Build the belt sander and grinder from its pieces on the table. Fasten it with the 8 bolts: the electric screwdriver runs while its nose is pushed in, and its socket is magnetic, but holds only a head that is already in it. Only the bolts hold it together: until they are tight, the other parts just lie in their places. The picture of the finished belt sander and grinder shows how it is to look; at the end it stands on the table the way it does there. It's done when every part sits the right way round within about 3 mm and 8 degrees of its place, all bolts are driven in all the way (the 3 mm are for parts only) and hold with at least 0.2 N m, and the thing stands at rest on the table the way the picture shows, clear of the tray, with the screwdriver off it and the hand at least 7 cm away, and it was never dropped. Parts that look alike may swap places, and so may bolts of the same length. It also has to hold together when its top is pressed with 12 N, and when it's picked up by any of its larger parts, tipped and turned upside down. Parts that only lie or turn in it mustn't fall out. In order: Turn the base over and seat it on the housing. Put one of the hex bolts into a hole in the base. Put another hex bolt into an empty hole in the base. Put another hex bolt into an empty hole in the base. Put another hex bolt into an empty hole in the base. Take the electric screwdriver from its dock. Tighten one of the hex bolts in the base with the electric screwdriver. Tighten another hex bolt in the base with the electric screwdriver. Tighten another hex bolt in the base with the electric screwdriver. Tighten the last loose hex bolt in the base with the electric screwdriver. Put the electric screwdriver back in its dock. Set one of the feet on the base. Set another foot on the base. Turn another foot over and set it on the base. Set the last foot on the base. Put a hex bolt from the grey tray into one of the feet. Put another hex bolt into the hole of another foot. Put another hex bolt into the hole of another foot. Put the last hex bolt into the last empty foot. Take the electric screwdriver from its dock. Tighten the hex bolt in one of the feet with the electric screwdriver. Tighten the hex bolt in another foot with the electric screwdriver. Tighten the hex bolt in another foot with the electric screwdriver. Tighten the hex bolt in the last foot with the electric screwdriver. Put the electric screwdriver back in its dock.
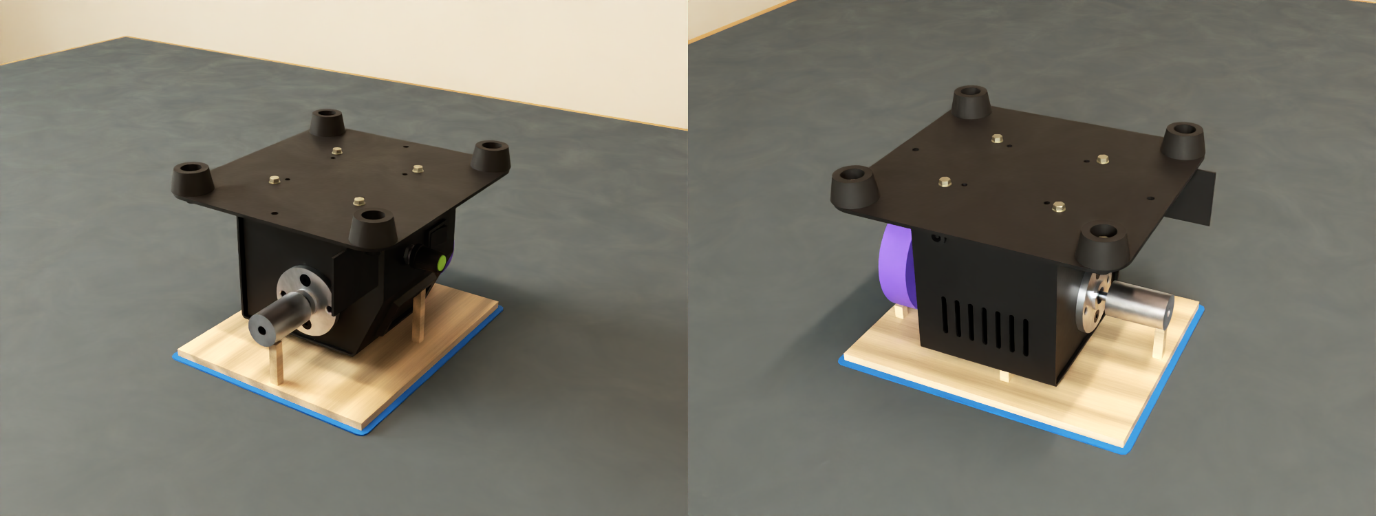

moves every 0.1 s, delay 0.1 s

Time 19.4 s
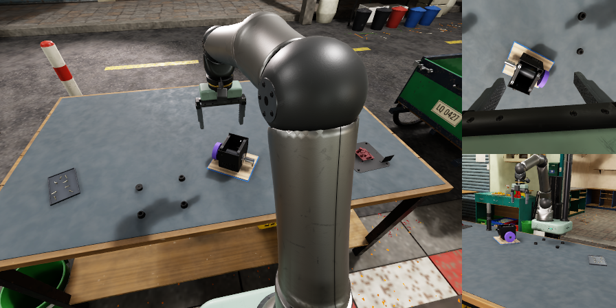C546 R492609383500600501402501482110e519532298

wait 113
R502500501
R511500503
R522501505500499500500
R533502507500496500500
R541502509500494499478
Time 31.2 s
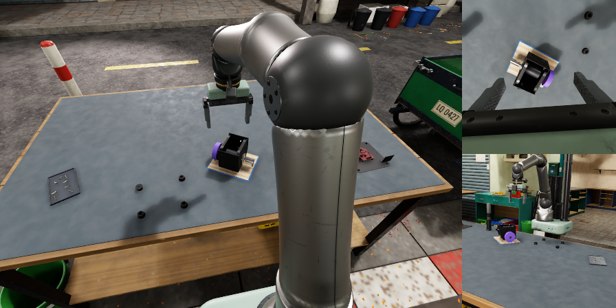C546 R502609385500600501402501479110e522532299

R547502510499492499500
R549503511499490499500
R551503511499489499500
R550502510499489499500
R549503509500488498500
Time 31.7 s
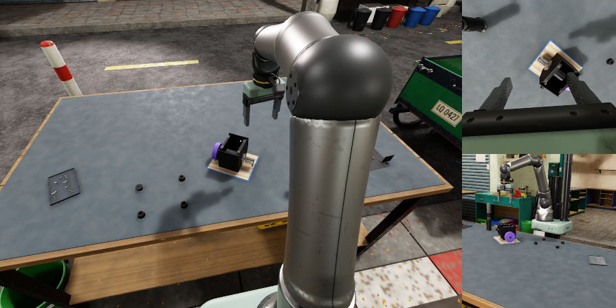C546 R529611391502600499408502461088e529534303

R548503509500487498500
R550502508499486498500
R552502509499486498500
R550502508499485498500
R548503508499485498500
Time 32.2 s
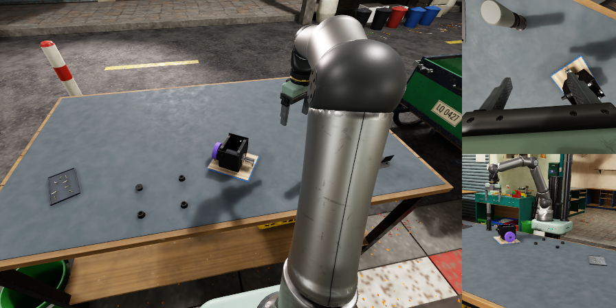C546 R557612396506600499422504437088e537537309

R549503509499485498500
R550502510499484498500
R551502511499483498500
R551501511500484498500
R550502511500484498500
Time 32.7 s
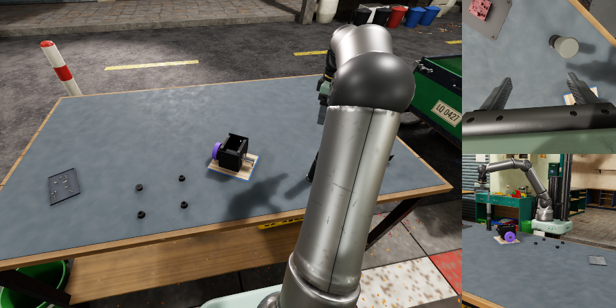C546 R586613401509600500445505416088e549544318

R548504511499484498500
R548504510499484498500
R549503509499484498500
R549502508499484498500
R549504509500485499500
